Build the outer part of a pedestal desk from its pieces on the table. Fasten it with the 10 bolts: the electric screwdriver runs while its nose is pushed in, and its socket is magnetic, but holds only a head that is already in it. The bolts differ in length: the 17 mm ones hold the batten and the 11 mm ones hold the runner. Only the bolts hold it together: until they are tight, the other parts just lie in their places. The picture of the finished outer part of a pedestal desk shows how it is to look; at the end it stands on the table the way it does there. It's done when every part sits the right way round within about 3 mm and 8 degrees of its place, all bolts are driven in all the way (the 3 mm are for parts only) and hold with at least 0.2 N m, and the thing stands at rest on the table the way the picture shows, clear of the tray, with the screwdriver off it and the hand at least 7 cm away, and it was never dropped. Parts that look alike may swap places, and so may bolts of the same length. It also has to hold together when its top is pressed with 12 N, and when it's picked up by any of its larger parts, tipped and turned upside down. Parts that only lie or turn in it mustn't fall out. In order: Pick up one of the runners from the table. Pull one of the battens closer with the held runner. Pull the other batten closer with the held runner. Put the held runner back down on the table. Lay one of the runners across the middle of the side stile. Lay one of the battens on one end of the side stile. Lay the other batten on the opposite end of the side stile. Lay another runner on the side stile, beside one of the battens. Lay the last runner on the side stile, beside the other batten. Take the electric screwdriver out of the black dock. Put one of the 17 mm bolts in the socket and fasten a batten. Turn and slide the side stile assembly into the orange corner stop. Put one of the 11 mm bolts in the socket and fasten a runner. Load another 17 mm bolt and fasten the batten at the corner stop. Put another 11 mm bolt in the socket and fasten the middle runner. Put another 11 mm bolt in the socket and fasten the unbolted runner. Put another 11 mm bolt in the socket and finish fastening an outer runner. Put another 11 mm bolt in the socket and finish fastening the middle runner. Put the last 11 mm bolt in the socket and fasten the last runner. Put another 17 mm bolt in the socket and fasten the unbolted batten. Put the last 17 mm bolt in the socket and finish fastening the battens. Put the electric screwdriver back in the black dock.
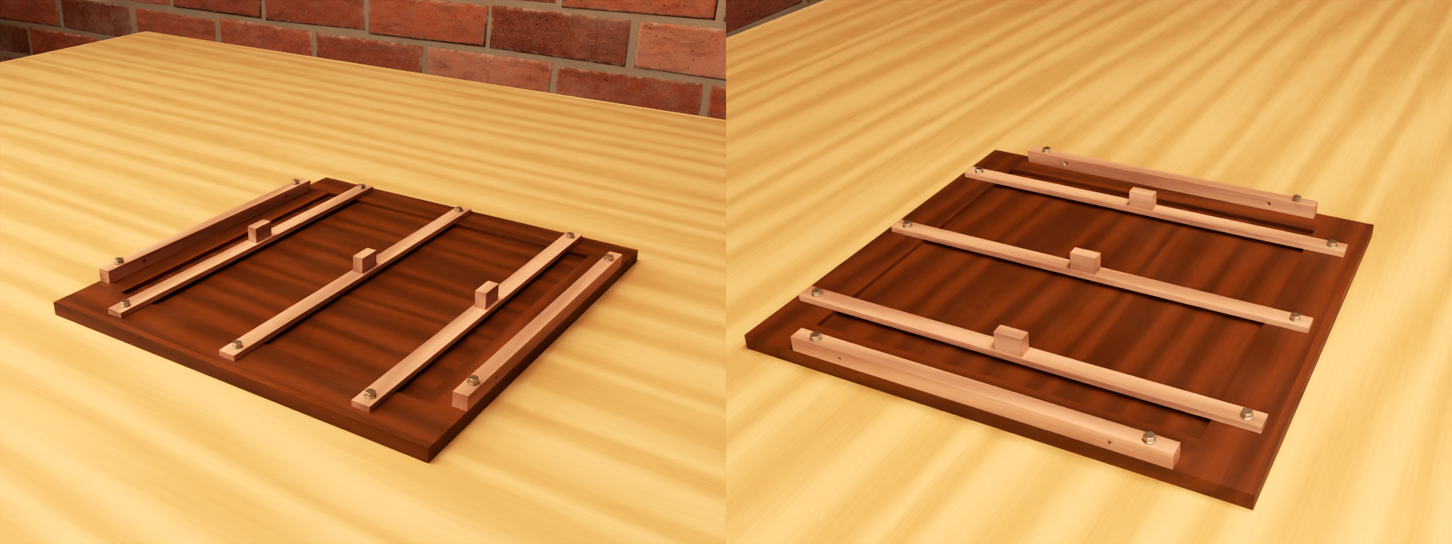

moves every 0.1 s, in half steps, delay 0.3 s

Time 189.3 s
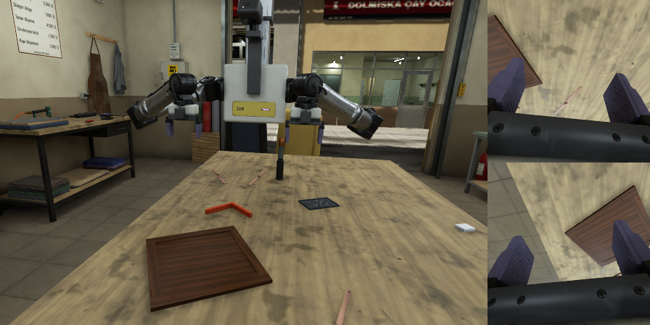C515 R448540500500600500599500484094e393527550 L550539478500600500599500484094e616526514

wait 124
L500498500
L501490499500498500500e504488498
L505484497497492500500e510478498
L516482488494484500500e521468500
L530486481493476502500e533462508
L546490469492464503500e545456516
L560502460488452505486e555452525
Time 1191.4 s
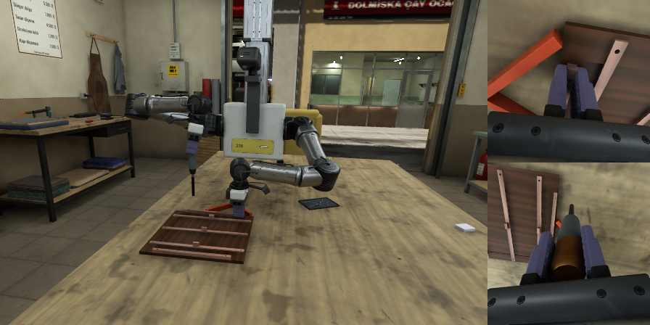C515 R450557513480598496482500598030e388518553 L498614493500600500484500401009e579575505

hold
hold
hold
hold
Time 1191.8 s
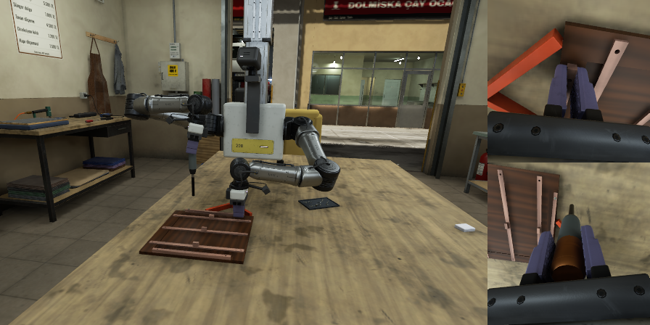C515 R450557513480598496482500598030e388518553 L498614493500600500484500401009e579575505

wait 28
L504500520
L503500521506498500500
L503498524507500498500
L504498525
L505496528
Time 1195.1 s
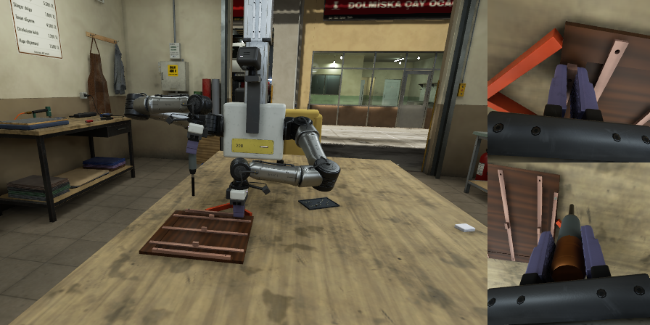C515 R450557513480598496482500598030e388518553 L498614493500600500484500401009e579575505

L503496530507500498500
L505494531
L503494532
L503492532508500499500
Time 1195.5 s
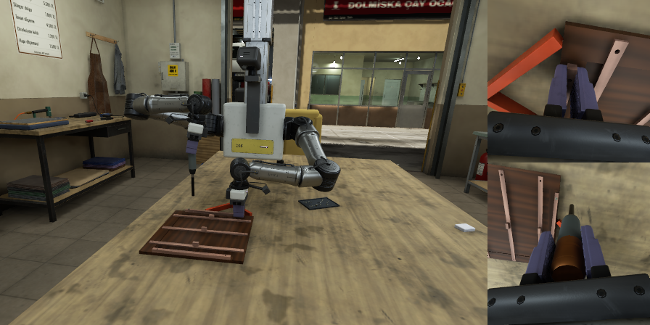C515 R450557512480598496482500598030e388518553 L498613493500600501483501401009e579575505

L503496532508500499500
hold
hold
hold
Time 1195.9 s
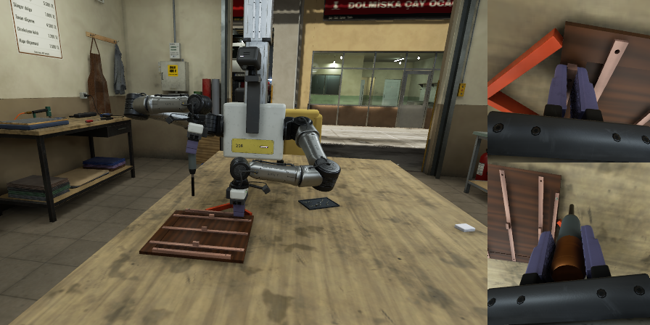C515 R450557512480598496482500598030e388518553 L498613493500600501483501401009e579575505

hold
hold
hold
hold
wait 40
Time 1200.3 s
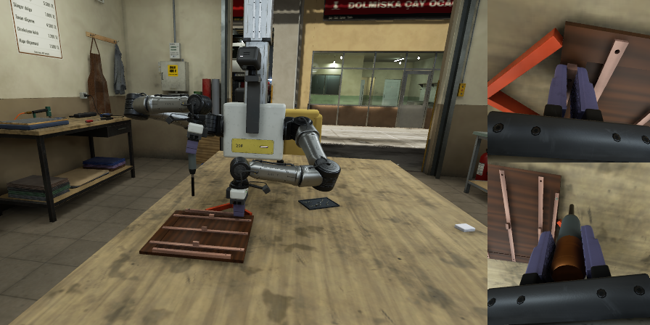C515 R450557512480598496482500598030e388518553 L498613493500600501483501401009e579575505

hold
hold
hold
hold
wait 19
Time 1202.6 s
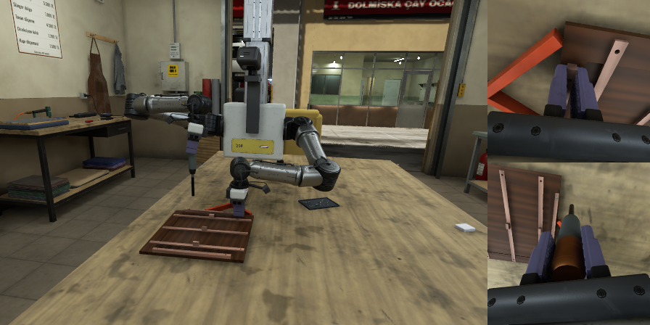C515 R450557512480598496482500598030e388518553 L498613493500600501483501401009e579575505

hold
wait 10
L503502530
L503504527506500500500
L502506525
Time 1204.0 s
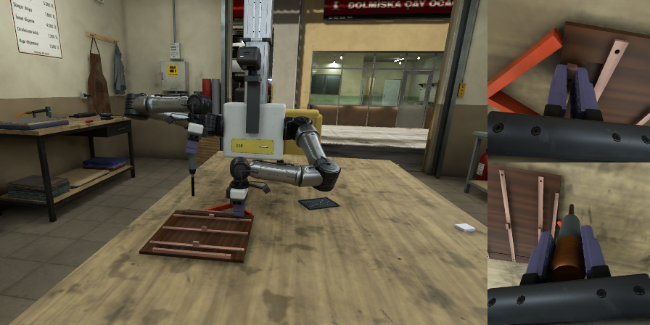C515 R450557512480598496482500598030e388518553 L498613493500600501483501401009e579575505

L501506523504500498500
L501506517503500500500
L501506514501500499500
L502506510500500500500
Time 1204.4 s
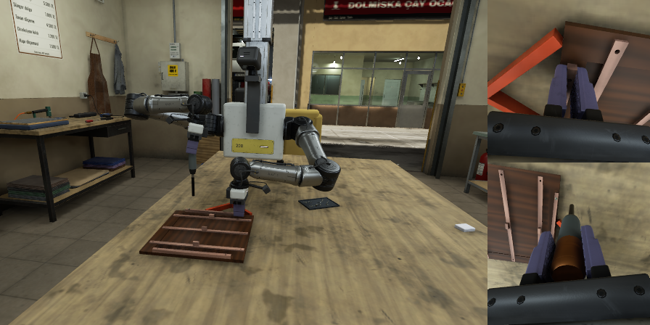C515 R450557512480598496482500598030e388518553 L498613493500600501483501401009e579575505

L500506506
L500506503
L501502499
L505500494
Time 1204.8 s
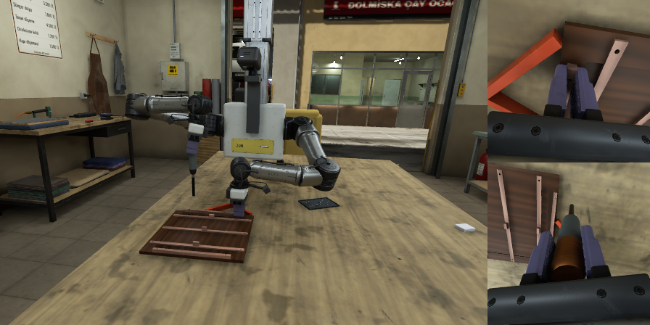C515 R450557513480598496482500598030e388518553 L498613493499600500483500401009e579575505

L511500491
L521500489
L531500490499498499500
L538500491
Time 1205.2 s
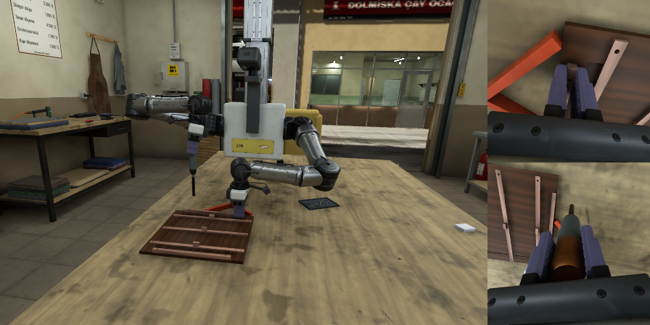C515 R450558514480598496482500598030e388518553 L499614493499600501483501402009e579575505

L538500493
L538500493
L532500494
L527500494
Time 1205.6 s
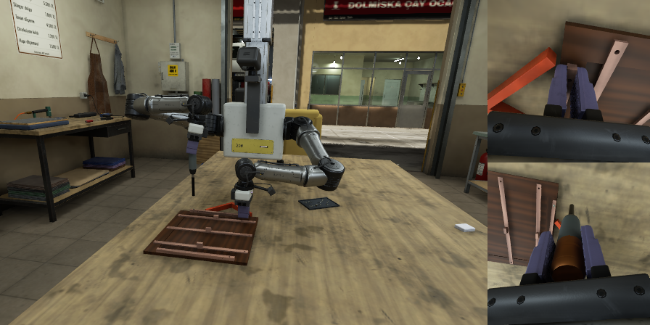C515 R450557514480598496482500598030e388518553 L504614492499600500482500402009e585574506

L517500496
L511500496
hold
hold
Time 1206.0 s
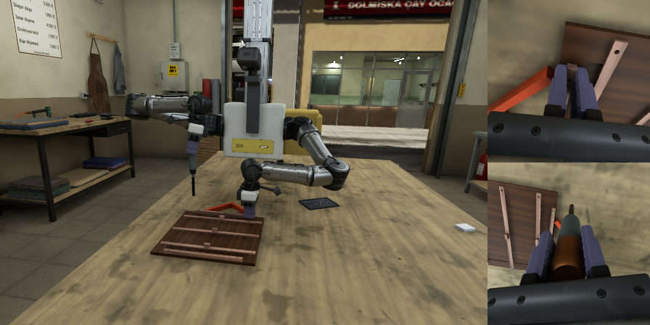C515 R450557514480598496482500598030e388518553 L509614491499600500482500402009e589574506

hold
hold
hold
hold
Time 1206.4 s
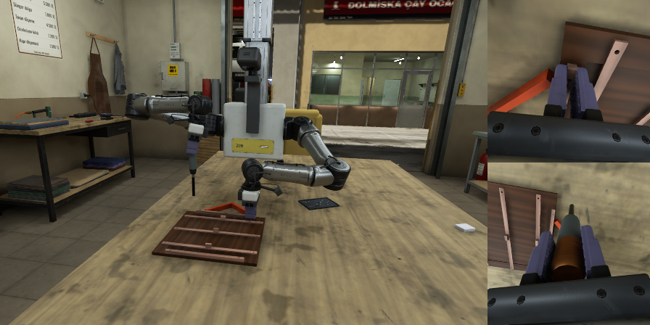C515 R450557514480598496482500598030e388518553 L509614491500600500482500402009e589574506

hold
hold
hold
hold
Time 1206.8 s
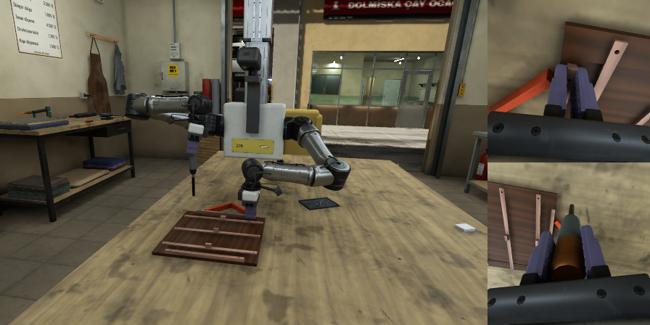C515 R450557514480598496482500598030e388518553 L509614491500600500482500402009e589574506

hold
hold
hold
hold
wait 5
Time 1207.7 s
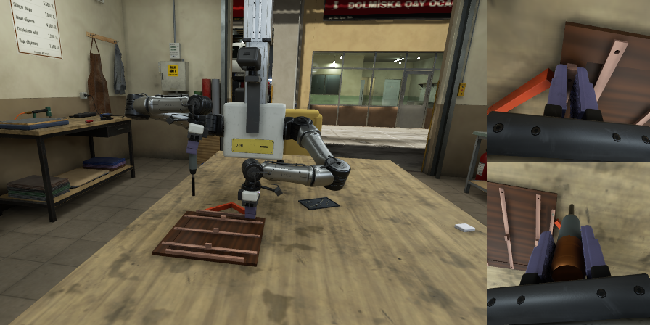C515 R450557514480598496482500598030e388518553 L509614491500600500482500402009e589574506

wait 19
L501500499499496499515
R500500494 L501500499499496499504
R501504487
R500508479
R501512474 L505500507
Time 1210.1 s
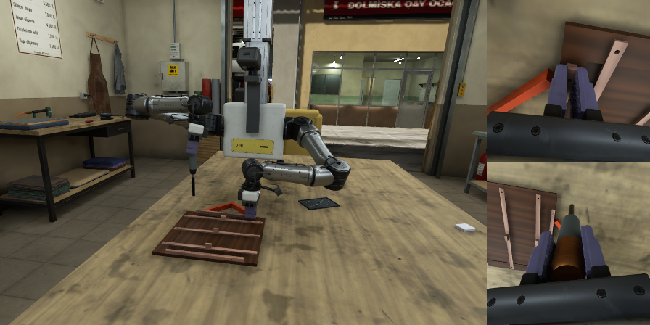C515 R450557514480598496482500598030e388518553 L509614491500600500482500402009e589574506

R500516470 L506502511503500500500
R496518465 L506502502501500501500
R496518459 L510500501502502504500
R498518460 L516500500502502507500
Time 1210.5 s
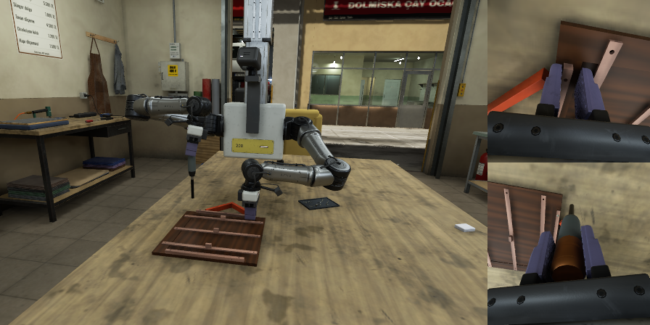C515 R450560509480598497482500598030e389520551 L509614491500600499484499401012e589574506

R499514465 L518498500502500507500
R500512470 L523498501502500507500
R500508479 L523498501502500507500
R501506487 L520500502502500507500
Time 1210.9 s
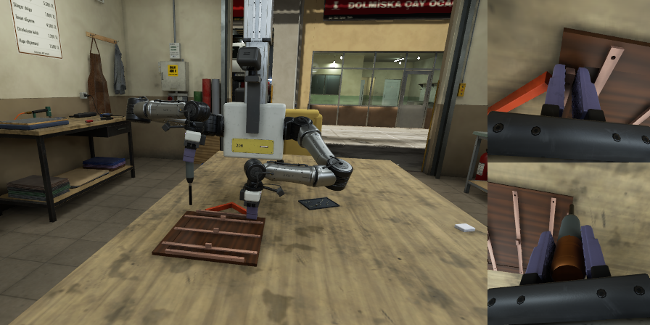C515 R449563501480598497482500598030e391523548 L511614490496600500483500401013e593575507

L511500499
L507500498500500503500
hold
hold
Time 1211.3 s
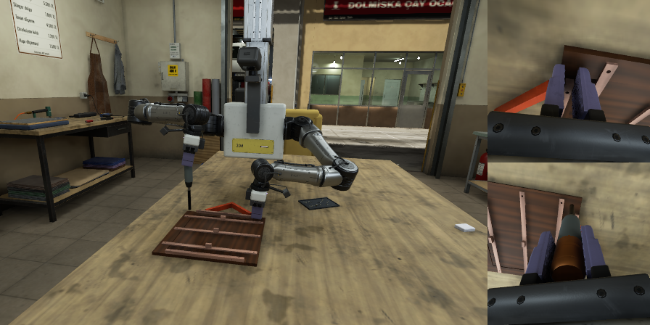C515 R449565497480598497482500598030e392524546 L515613490491600501484500401013e598575509

hold
hold
hold
hold
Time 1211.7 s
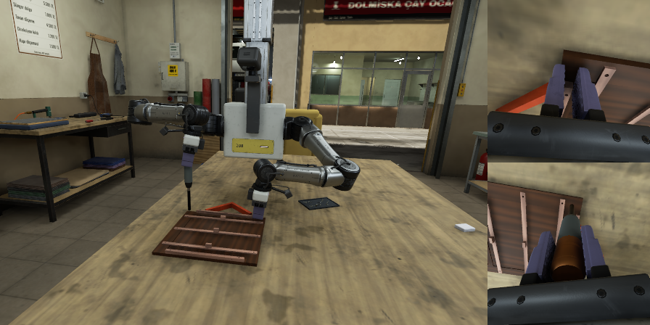C515 R449565497480598496482500598030e392524546 L516613490491600501484500401013e599576509

hold
L499502499
L499504499
hold
L500504500
L500504500
L500500500
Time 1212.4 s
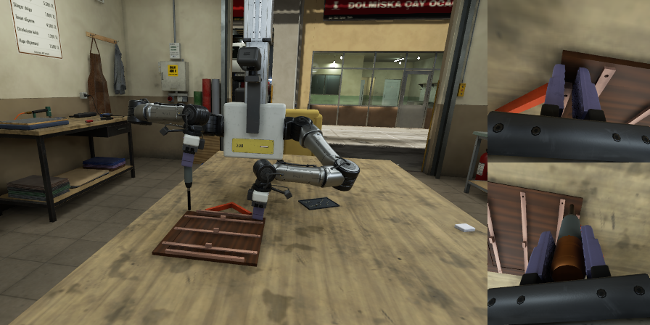C515 R449565497480598496482500598030e392524546 L516614490491600501484500401013e599576509

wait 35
L500500500500500500487
hold
hold
hold
hold
hold
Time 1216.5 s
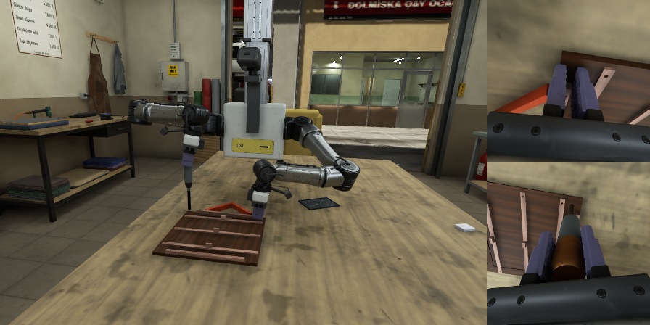C515 R449565496480598496482500598030e392524546 L516614490491600501484500401009e599576509

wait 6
L499500501
hold
L499500504
hold
L499500507
hold
L500500506
L500500506
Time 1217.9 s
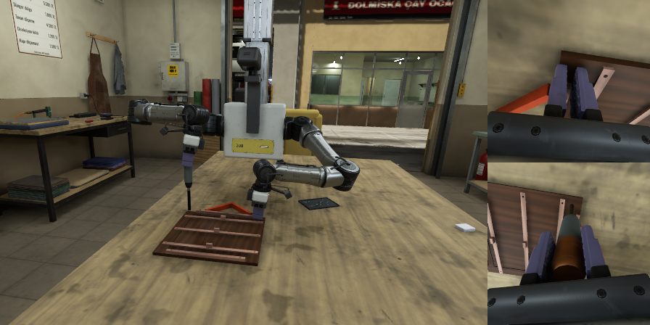C515 R449565496480598496482500598030e392524546 L516614490491600501484500401009e599576509

L502500507
L500500503
hold
hold
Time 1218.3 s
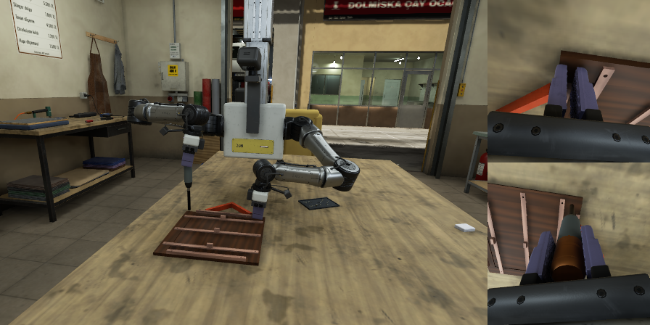C515 R449565496480598496482500598030e392524546 L516614491491600501484499401009e599576509

hold
hold
hold
hold
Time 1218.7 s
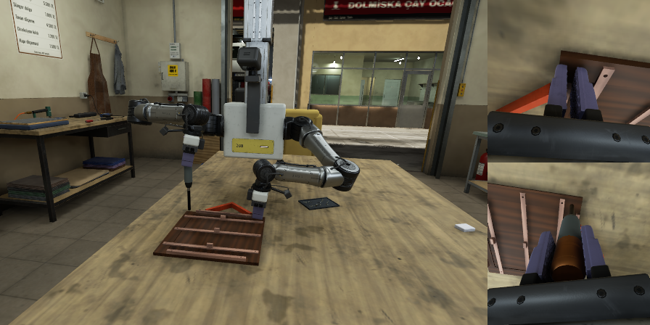C515 R449565496480598496482500598030e392524546 L516614491491600501484499401009e599576509

hold
hold
hold
hold
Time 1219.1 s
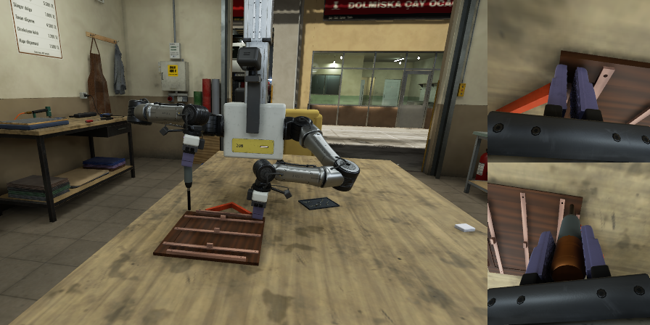C515 R449565496480598496482500598030e392524546 L516614491491600501484499401009e599576509

hold
hold
hold
hold
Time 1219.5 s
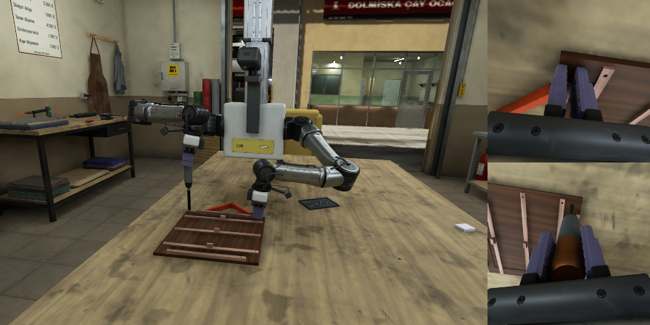C515 R449565496480598496482500598030e392524546 L516614491491600501484499401009e599576509

hold
hold
hold
hold
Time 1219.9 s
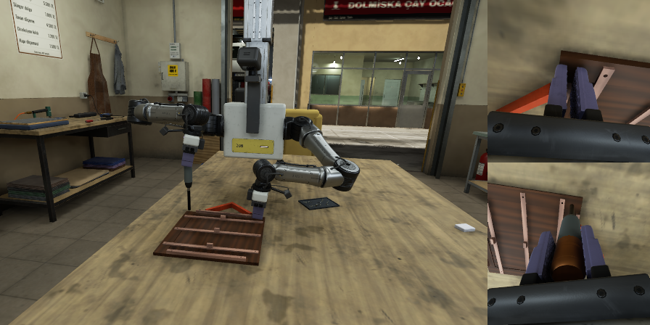C515 R449565496480598496482500598030e392524546 L516614491491600501484499401009e599576509

hold
hold
hold
hold
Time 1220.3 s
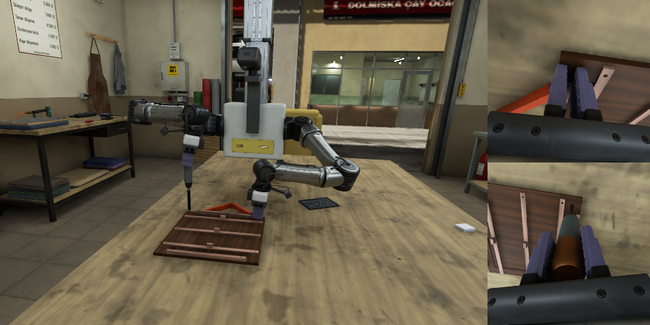C515 R449565496480598496482500598030e392524546 L516614491491600501484499401009e599576509

hold
hold
hold
hold
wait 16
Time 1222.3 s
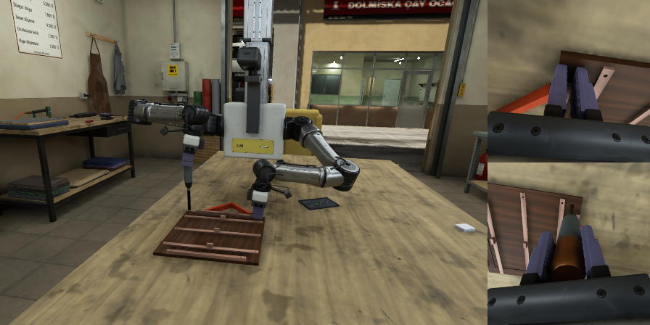C515 R449565496480598496482500598030e392524546 L516614491491600501484499401009e599576509

hold
hold
hold
hold
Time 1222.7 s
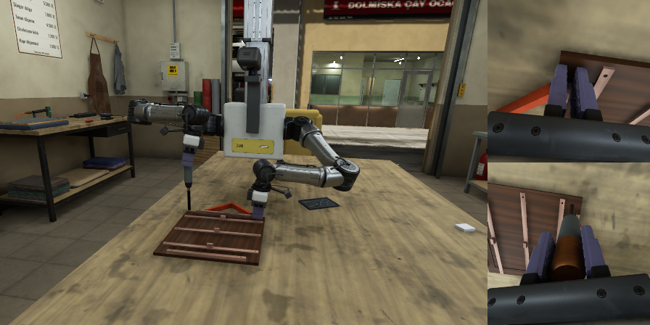C515 R449565496480598496482500598030e392524546 L516614491491600501484499401009e599576509

hold
hold
hold
hold
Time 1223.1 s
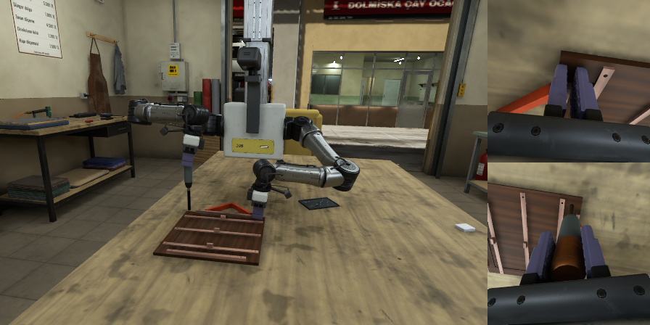C515 R449565496480598496482500598030e392524546 L516614491491600501484499401009e599576509

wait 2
R501502501
R501504501
R500508500
R499508501
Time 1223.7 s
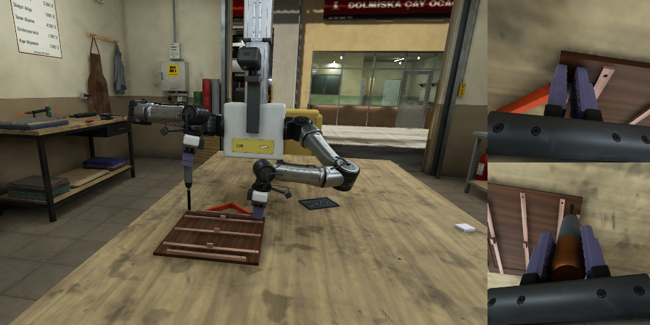C515 R449565496480598496482500598030e392524546 L516614491491600501484499401009e599576509

R499510501
R501508501
R501508501
R501506501
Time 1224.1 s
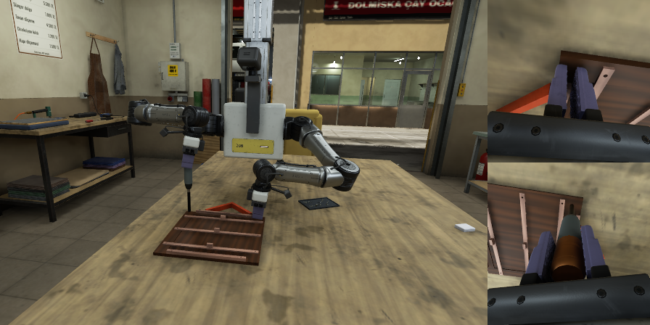C515 R449567496480598496482500598030e392525546 L516614491491600501484499401009e599576509

R500506500
R499504501
R499504501
R499504501
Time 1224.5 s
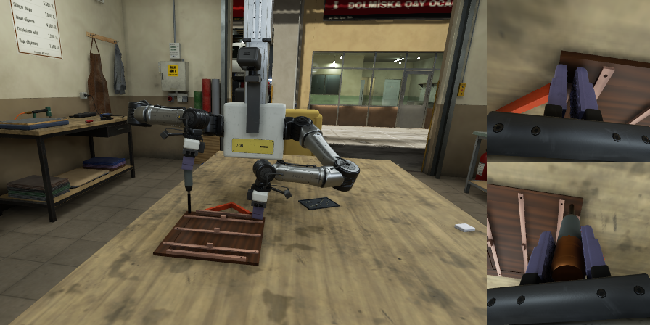C515 R449569496480598496482500598030e392526546 L516614491491600501484499401009e599576509

R500498500
hold
hold
hold
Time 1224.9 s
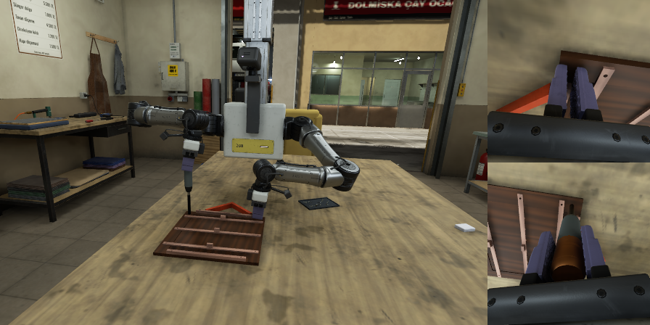C515 R449569496480598497482500598030e392526546 L516614491491600501484499401009e599576509

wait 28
R500500503
R500502503 L500502503
R501504501
hold
hold
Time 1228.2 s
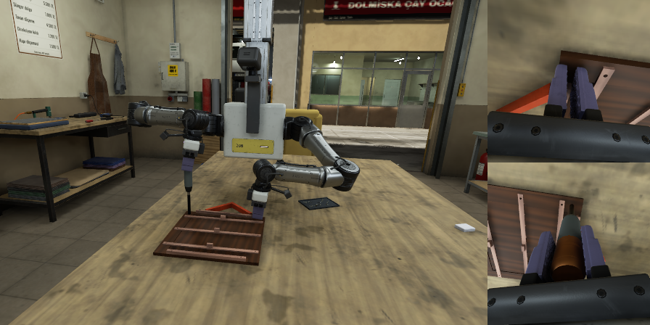C515 R449569496480598496482500598030e392526546 L516614491491600501484499401009e599576509

L500502500500500503500
L500500500500500506500
L500500500502500507500
L500500500502500507500
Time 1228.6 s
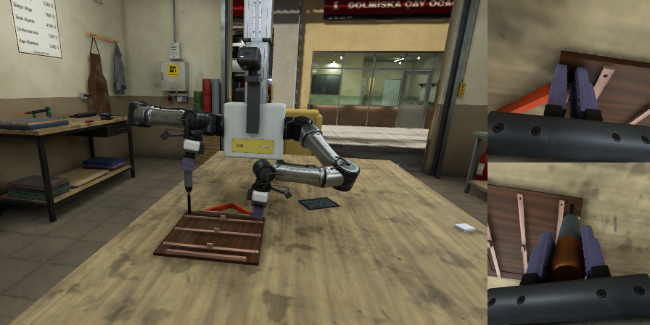C515 R449569496480598497482500598030e392526546 L516614491491600501484499401009e599576509

L500500500501500508500
L499500501501500508500
L499500501501500508500
L501500501502500510500
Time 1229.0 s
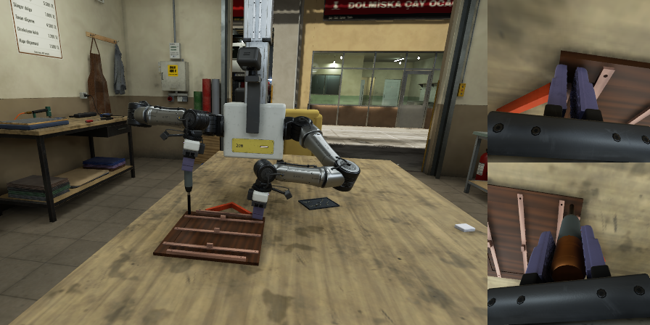C515 R449570496480598496482500598030e392526546 L516614491488599502483500401009e600576510

L501500501501500511500
hold
R501506501
hold
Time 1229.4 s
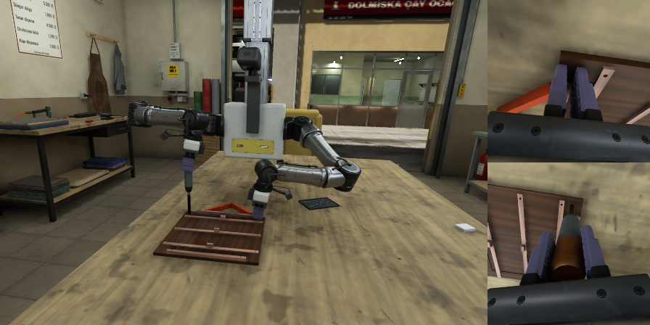C515 R449569496480598496482500598030e392526546 L516614491486599502483500401009e601577510

hold
hold
hold
hold
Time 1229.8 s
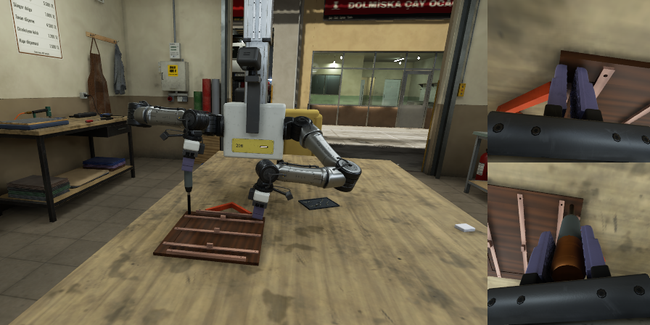C515 R449570496480598496482500598030e392526546 L516614491485599502483499401009e601577510

hold
hold
hold
hold
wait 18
